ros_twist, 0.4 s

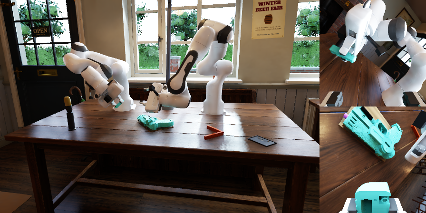R 491 -210 162, -8 67 -74, 29 72 63, 34. L 434 -69 196, -4 -99 10, -73 10 68, 79. Camera 1712 312 474, -95 -21 -25, -21 98 -2

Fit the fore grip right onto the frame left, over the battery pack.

right_twist: {linear: {x: -0.116, y: 0.026, z: 0.123}, angular: {x: 0.85, y: 0.40, z: -0.44}}
right_gripper: {position: 0.000}
left_twist: {linear: {x: -0.027, y: -0.110, z: 0.042}, angular: {x: -0.33, y: -0.17, z: 0.11}}
left_gripper: {position: 0.079}
